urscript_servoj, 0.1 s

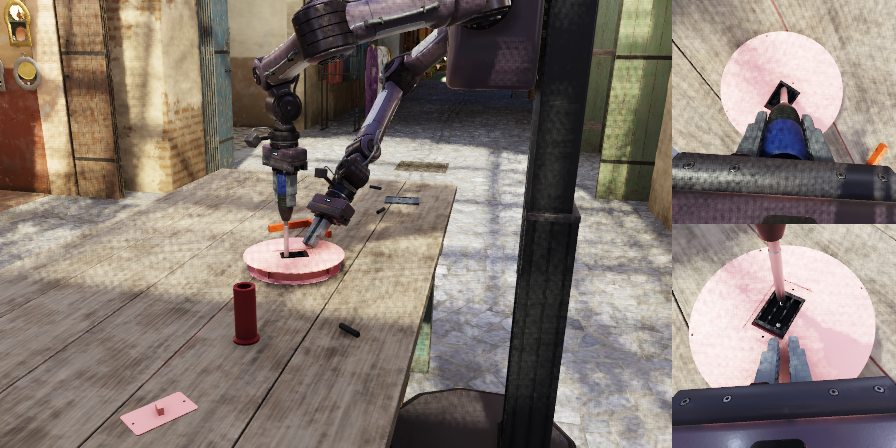R joints 53 19 -113 80 1 -18 -113, 433 105 813, 35 62 -70, 87 -49 0, 10. L joints 74 39 -95 92 -75 -13 17, 471 172 932, 0 0 -100, 82 -57 0, 37. Torso joints 861. Base. Camera 19 1380 1273, 25 -92 -30, -96 -27 1
servoj([0.9235, 0.3285, -1.9801, 1.3992, 0.0089, -0.3119, -1.9720]) # right
rq_move(233) # right
servoj([1.2858, 0.6740, -1.6527, 1.5972, -1.3124, -0.2342, 0.3000]) # left
rq_move(170) # left
set_torso([0.861])
set_base([0.000, 0.000, 0.0000])

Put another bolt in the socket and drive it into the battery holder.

servoj([0.9294, 0.3325, -1.9780, 1.4099, -0.0009, -0.3188, -1.9681]) # right
rq_move(232) # right
servoj([1.3551, 0.6821, -1.6887, 1.6357, -1.3255, -0.1902, 0.3384]) # left
rq_move(255) # left
set_torso([0.856])
set_base([0.000, 0.000, -0.0001])
